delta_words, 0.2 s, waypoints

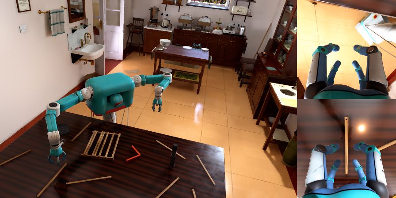R -538 1197 1158, 1 100 0, 46 0 -89, 50, tips 0 -32 123, 32 0 123, 0 32 123, -31 0 123. L 173 1140 1832, 0 100 0, -78 0 -63, 49, tips 0 32 123, 31 0 123, 0 -31 123, -31 0 123. Base. Camera 2069, 4 49 87, 100 -8 0

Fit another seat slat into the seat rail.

R down 10 away 1 open 1t500500500i500500500m500500500r500500500 L right 0 close 1t500500500i501500500m500500500r500500500 B500500500
